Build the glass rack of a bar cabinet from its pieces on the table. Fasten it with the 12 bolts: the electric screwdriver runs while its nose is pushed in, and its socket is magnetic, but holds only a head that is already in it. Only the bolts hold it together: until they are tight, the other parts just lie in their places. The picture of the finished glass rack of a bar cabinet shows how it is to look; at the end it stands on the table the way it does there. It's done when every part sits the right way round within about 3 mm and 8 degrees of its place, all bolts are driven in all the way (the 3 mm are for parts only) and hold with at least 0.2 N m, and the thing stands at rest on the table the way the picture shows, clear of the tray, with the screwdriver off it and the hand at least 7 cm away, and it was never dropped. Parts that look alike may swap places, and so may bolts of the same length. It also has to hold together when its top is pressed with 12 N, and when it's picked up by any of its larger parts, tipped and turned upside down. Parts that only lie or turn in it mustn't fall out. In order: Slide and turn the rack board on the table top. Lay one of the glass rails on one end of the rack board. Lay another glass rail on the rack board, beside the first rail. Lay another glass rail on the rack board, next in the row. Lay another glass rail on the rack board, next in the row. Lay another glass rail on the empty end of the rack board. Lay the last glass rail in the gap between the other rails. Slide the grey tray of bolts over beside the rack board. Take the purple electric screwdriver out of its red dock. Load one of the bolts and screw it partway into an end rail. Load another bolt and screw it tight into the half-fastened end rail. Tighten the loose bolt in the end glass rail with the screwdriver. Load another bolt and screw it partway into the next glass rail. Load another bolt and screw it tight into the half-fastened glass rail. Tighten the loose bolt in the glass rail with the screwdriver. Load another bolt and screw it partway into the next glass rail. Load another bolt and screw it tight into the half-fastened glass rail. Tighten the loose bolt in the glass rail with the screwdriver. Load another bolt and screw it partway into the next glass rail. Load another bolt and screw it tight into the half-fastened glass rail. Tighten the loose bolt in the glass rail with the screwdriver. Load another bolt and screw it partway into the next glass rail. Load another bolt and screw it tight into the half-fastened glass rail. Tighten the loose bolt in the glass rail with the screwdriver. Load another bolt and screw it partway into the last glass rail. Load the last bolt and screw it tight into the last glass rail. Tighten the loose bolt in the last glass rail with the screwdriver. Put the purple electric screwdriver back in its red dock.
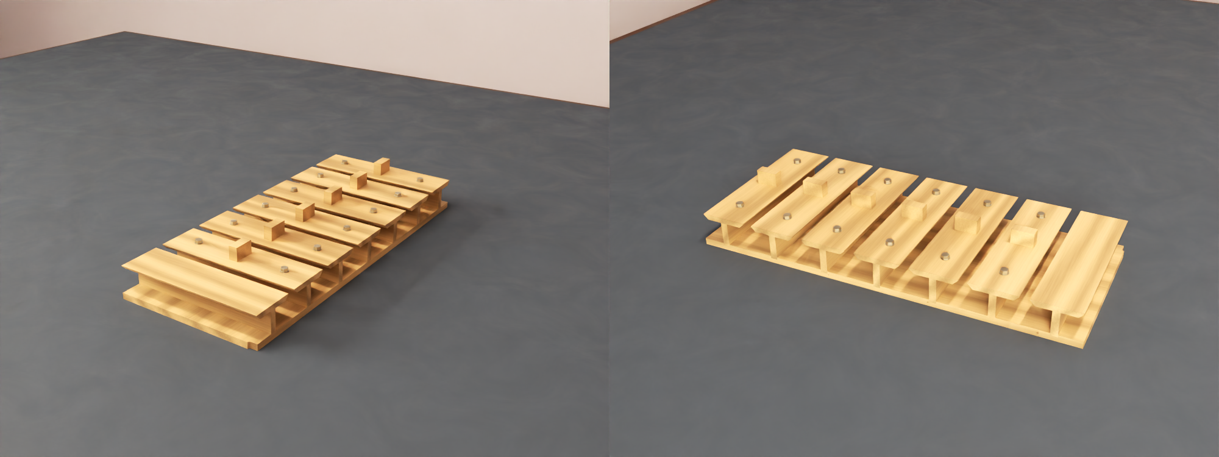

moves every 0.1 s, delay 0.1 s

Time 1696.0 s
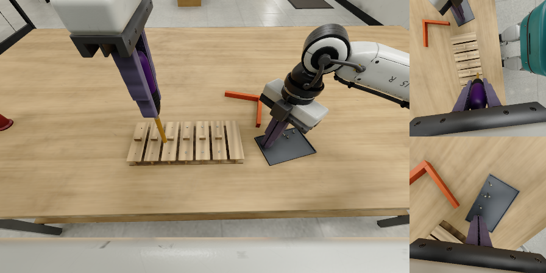C555 R542604313493600496558501418002e613544279 L475555303498600502501502400031e405512292

R500500500500500500508
hold
hold
hold
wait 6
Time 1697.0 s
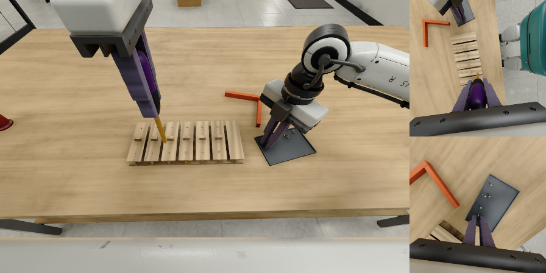C555 R542604313493600496558501418010e613544279 L475555303498600502501502400031e405512292

hold
hold
hold
hold
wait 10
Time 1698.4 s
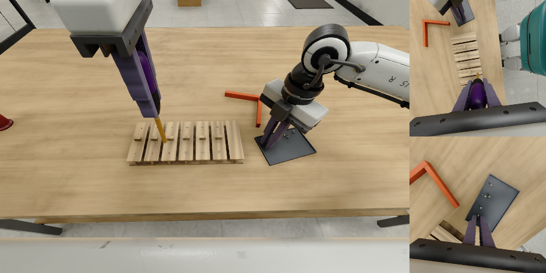C555 R542604313493600496558501418010e613544279 L475555303498600502501502400031e405512292

hold
hold
hold
hold
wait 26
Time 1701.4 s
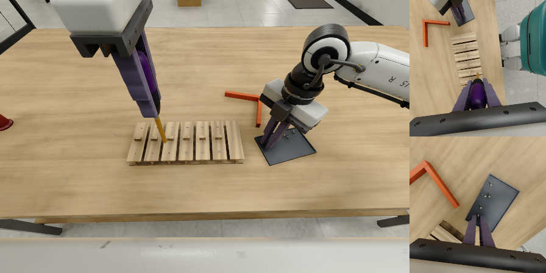C555 R542604313493600496558501418010e613544279 L475555303498600502501502400031e405512292

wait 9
R500497500
R500494500
R500484500
R500474500
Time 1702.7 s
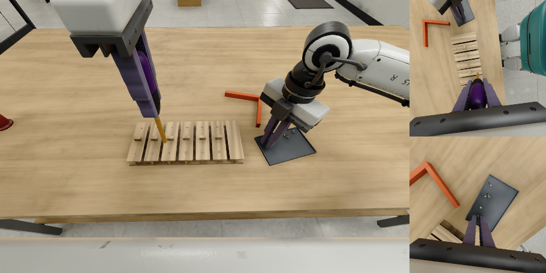C555 R542602313493600496558501418010e613542280 L475555303498600502501502400031e405512292

R497471500501497501500
R494475501502493501500
R490484501504488501500
R487493502505484502500
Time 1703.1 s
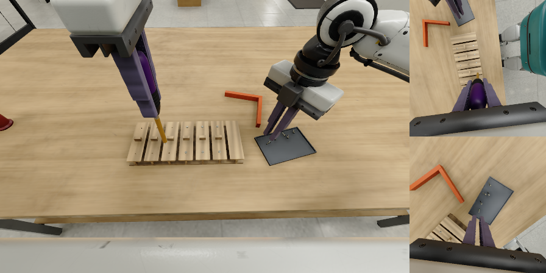C555 R541591313492600498562503421010e612539281 L475555303498600502501502400031e405512292

R485498502506482502500
R485500502506482502500
R485500502506482502500
R485500502506482502500
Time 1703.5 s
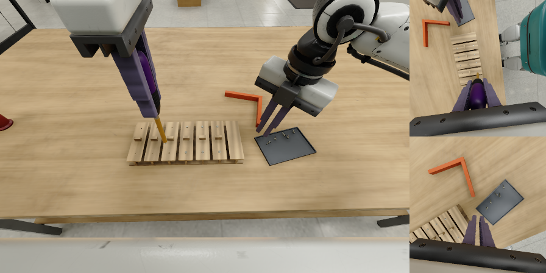C555 R535589314489599504580511440010e610539283 L475555303498600502501502400031e405512292

R485500502506482502500
R484500502506482502500
R484500502506483503500
R484500501506483503500
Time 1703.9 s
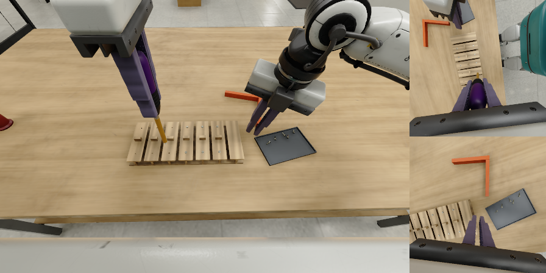C555 R527589314484598510593519469010e607540285 L475555303498600502501502400031e405512292

R485499502507482502500
R484499502507482502500
R484500501506482502500
R484500501506482502500
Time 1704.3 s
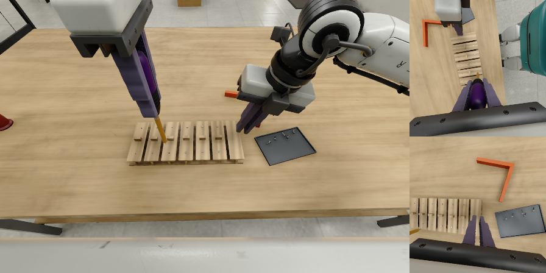C555 R521589315478597514597523494010e606541285 L475555303498600502501502400031e405512292

R485499501506482503500 L500500500
R485499501506482503500 L500501500
R485499501506482502500 L500503500
R484499501507482502500 L500507500
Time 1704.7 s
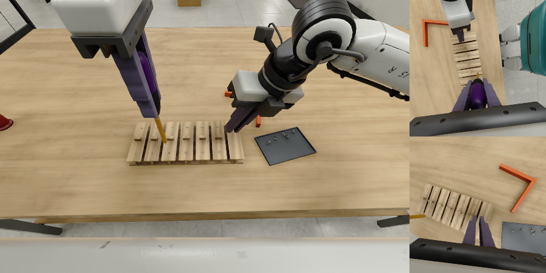C555 R514589315470594515593526526010e604543287 L475555303498600502501502400031e405512292

R483500501507483502500 L500510500
R484500501506483502500 L500511500
R484499501506482503500 L500511500
R485499500506482503500 L500511500
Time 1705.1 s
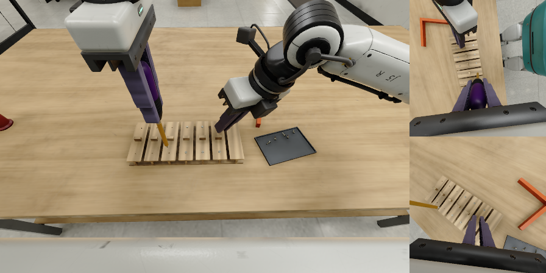C555 R507589316463592515582524552010e603545288 L475560303498600502501502400031e404515293

R484499500506482502500 L500509500
R484499500506482502500 L500506500
R485500500506482502500
R485500500506482503500 L500500500
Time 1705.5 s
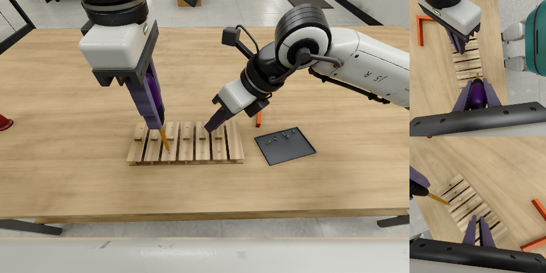C555 R501589316457589513566521572010e601546289 L475563303498600502501502400031e404517293

R484499500506482503500
R485499500507483502500
R485499500507483502500
R485500500506482502500
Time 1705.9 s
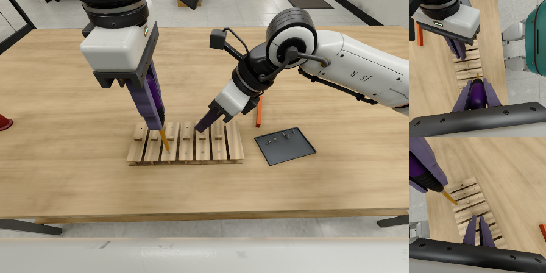C555 R495588316451587509543515589010e598548290 L475564303498600502501502400031e404517293

R484500500506482502500
R484500499506482502500
R487500499506483502500
R489501499505486502500
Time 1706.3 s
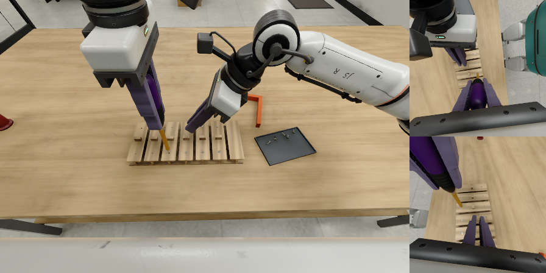C555 R488589316447585502516508598010e593549292 L475564303498600502501502400031e404517293

R492505500504490502500
R495508500502495501500
R498510500501498500500
R499510500
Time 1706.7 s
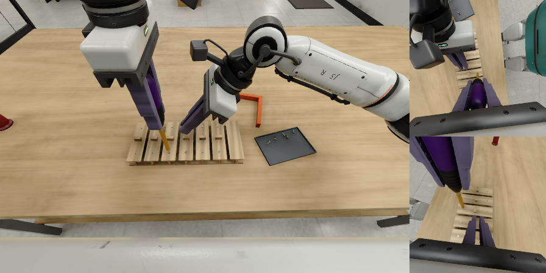C555 R485591316445583499500502600010e591551293 L475564303498600502501502400031e404517293

R500508500
R501505500
R501503500
R500501500
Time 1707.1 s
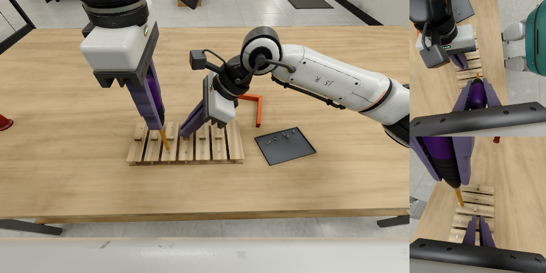C555 R484594316445583499500502600010e591553292 L475564303498600502501502400031e404517293

hold
hold
Re494518496 Le517546515
hold
hold
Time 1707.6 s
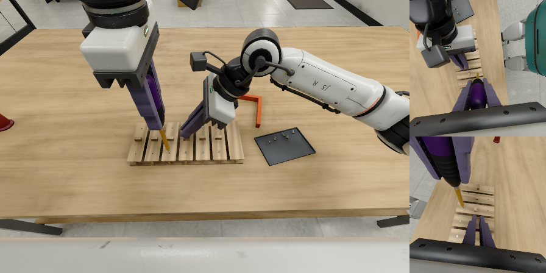C555 R484595316444583498500502600010e590558291 L475564303498600501501501400031e407529296

hold
hold
hold
hold
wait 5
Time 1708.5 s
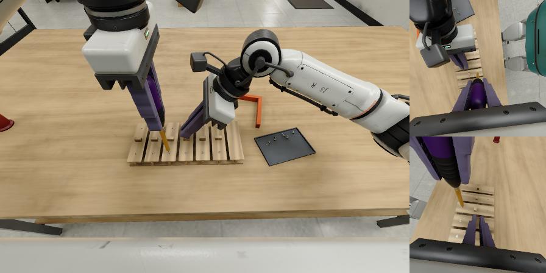C555 R485595316445583499500502600010e589558292 L475564303498600502501502400031e408529297

hold
hold
hold
hold
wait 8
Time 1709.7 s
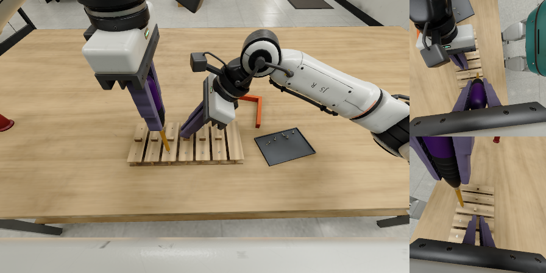C555 R485595316445583499500502600010e589558292 L475564303498600502501502400031e408529297

hold
hold
hold
hold
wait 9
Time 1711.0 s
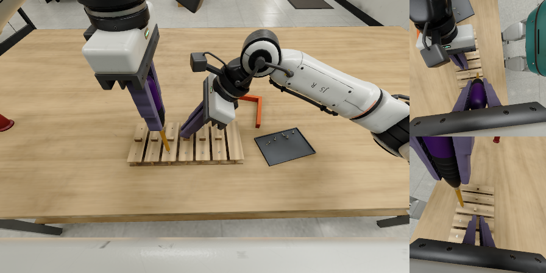C555 R485595316445583499500502600010e589558292 L475564303498600502501502400031e408529297

hold
hold
hold
hold
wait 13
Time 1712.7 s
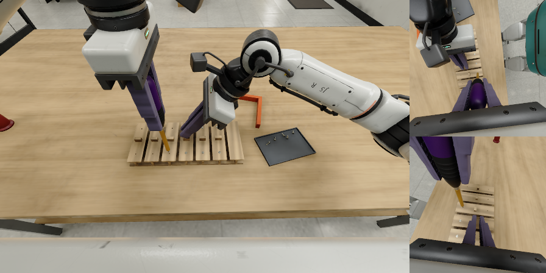C555 R485595316445583499500502600010e590558292 L475564303498600502501502400031e408529297

hold
hold
hold
hold
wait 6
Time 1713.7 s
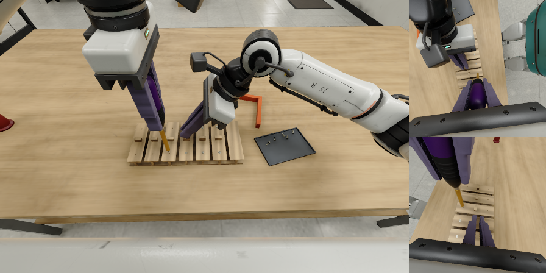C555 R485595316445583499500502600010e590558292 L475564303498600502501502400031e408529297

hold
hold
hold
hold
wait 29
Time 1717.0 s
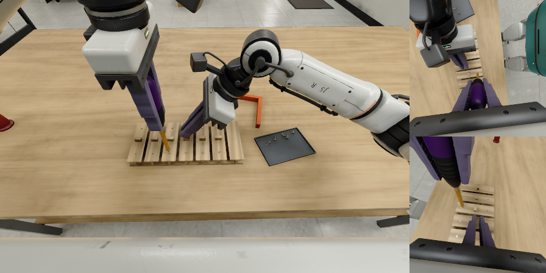C555 R485595316445583499500502600010e590558292 L475564303498600502501502400031e408529297

hold
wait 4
L500500500
L500502500
L500503500
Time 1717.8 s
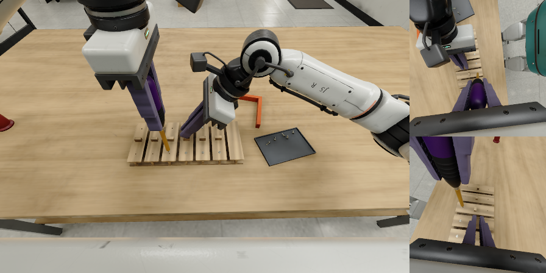C555 R485595316445583499500502600010e589558292 L475565303498600502501502400031e408530297

L500502500
L500502500
L500503500
L499503500
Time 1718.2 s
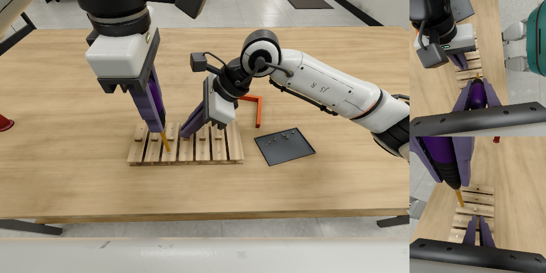C555 R485595316445583499500502600010e589558292 L475566303498600502501502400031e407530297

L499502499
L500502499
L500502500
hold
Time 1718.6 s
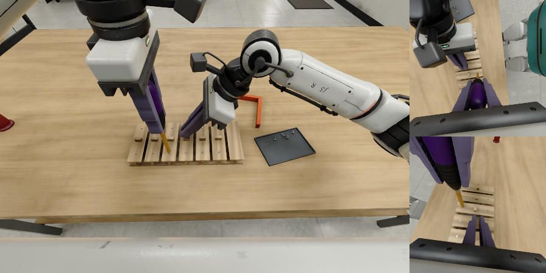C555 R485595316445583499500501600010e589558292 L475567303498600502501502400031e407531296

hold
Le502505501
hold
hold
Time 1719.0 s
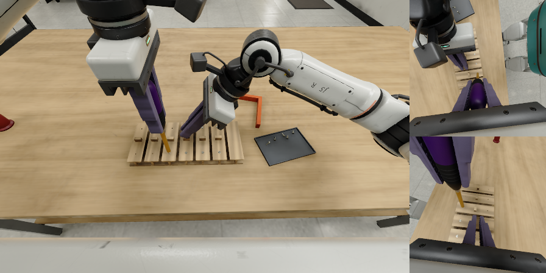C555 R484595316445583499500501600010e589558292 L475566303498600502501502400031e407531297

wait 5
L500501500
L500499499
L499497499500500500500
hold
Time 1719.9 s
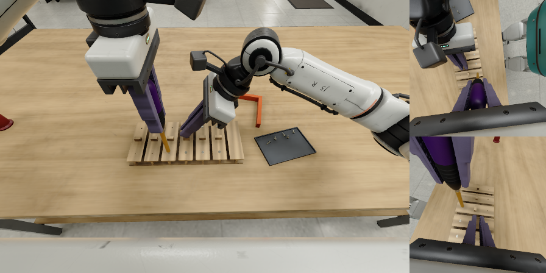C555 R484594316445583499500502600010e589558292 L475566303498600502501502400031e408531297

hold
L501500500
L501502500
L500503500
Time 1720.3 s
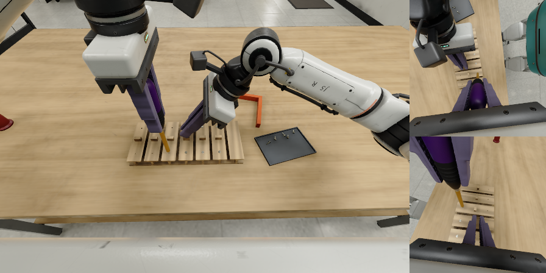C555 R485594316445583499500502600010e589558292 L475566303498600502501502400031e407531297

hold
L500500500
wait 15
L500500501
hold
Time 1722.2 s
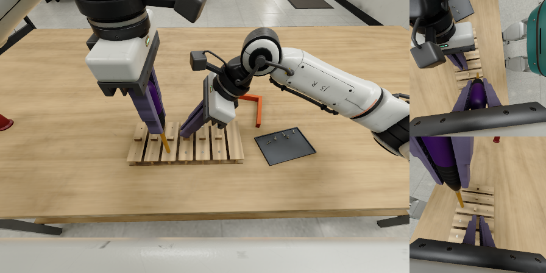C555 R485594316445583499500502600010e589558292 L475567303498600502501502400031e407531297

L500501500
L500502500
L500503500
L500504500
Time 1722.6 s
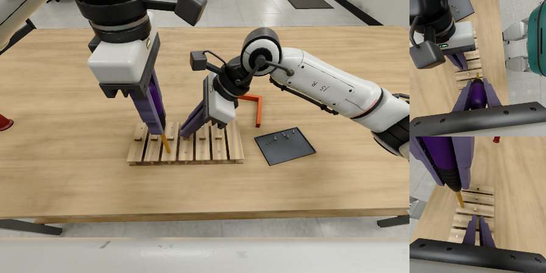C555 R485594316445583499500502600010e589558292 L475567303498600502501502400031e407532296

L500504500
L500504500
L500504500
L500504500
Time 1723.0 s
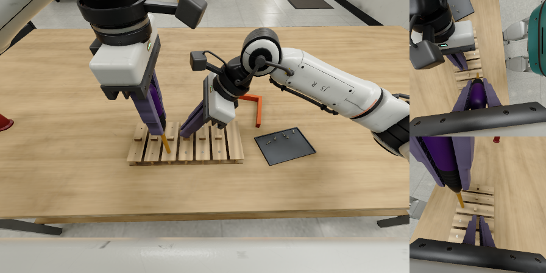C555 R484594316445583499500501600010e589558292 L475568303498600502501502400031e407532297

hold
hold
hold
hold
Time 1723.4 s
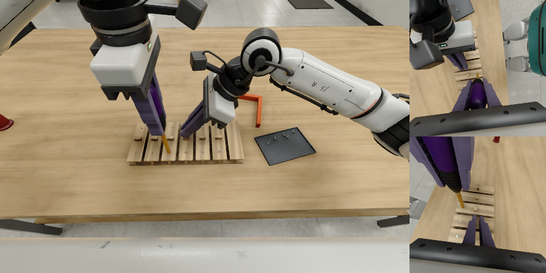C555 R484594316445583499500501600010e589558292 L475568303498600502501502400031e407532297

hold
hold
hold
hold
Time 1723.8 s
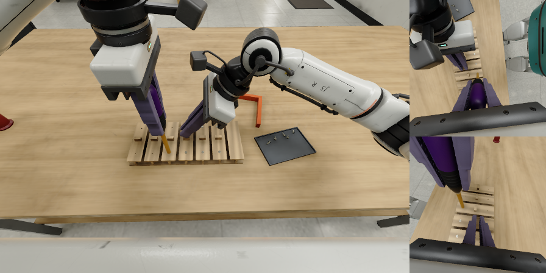C555 R484594316445583499500501600010e589558292 L475568303498600502501502400031e407532297

hold
hold
hold
hold
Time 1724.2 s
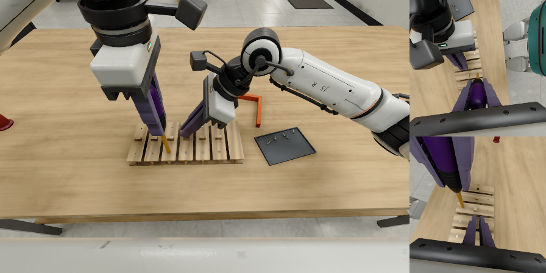C555 R484594316445583499500501600010e589558292 L475568303498600502501502400031e407532297

L500501500
L500499500
hold
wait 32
L500499500
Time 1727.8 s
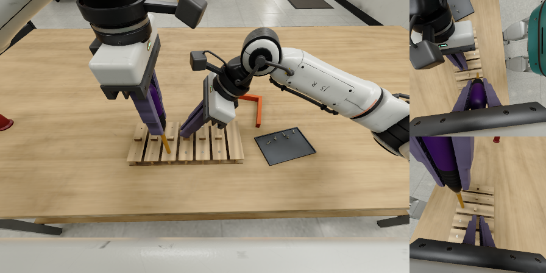C555 R485594316445583499500502600010e589558292 L475568303498600502501502400031e407532296

L500498500
L500495500e498492499
L500492501e497487498
L500492500e497487498
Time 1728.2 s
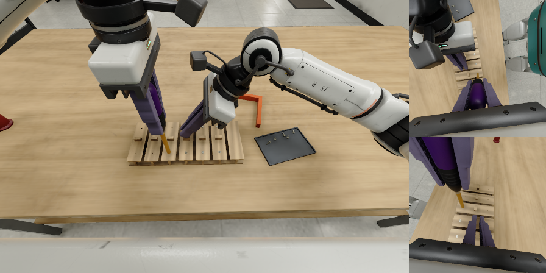C555 R485594316445583499500502600010e589558292 L475567303498600502501502400031e407531296

R500500500 L500495500e497490498
R500497500499501500500 L500497500
R501493500499502500500 L500498500
R505490500498506499500
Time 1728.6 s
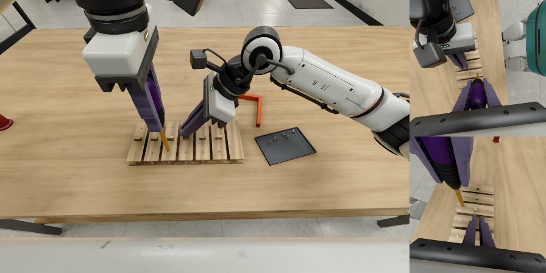C555 R485593316445583498501503600010e589557292 L475565303498600502501502400031e406527296

R511489500496512499500
R516492502494520498500 L500498500e499496499
R522497502491526497500 L500496500e498492498
R526500501489530497500 L502492501500499499500e497487497
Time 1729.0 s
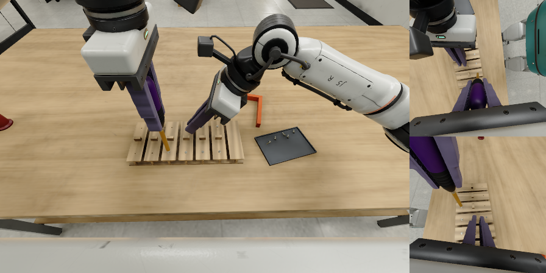C555 R490589316447585505524509597010e592555291 L475564303498600502501502400031e406526295

R528501501489532496500 L506488501499497496500e496483496
R529502500489533496500 L512485504497493492500e493481494
R528503499488533496500 L520486508496487487500e491486493
R528504499488533496500 L528490512495482481500
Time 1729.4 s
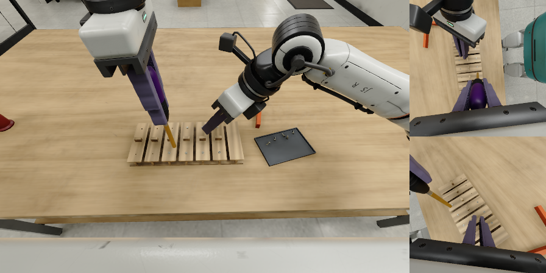C555 R503591316458590514571523567010e600553287 L480560305510599498512497401031e403519293

R529503500488534496500 L535493515493478476500
R528503499488534496500 L536495515493478476500
R529503499488533496500 L532496514494480479500e488517496
R529502498489533496500 L524496511495484483500
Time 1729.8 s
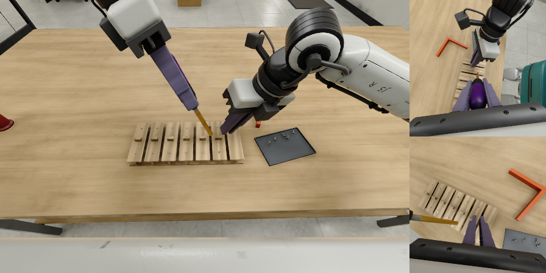C555 R515592316471594516595526519010e603551285 L495558311543590497539479410031e399526292

R529502497489533496500 L516496508497489488500
R528503496488533496500 L509498504499494494500
R528502496488533496500
R528502496488533496500 L500499500500500499500
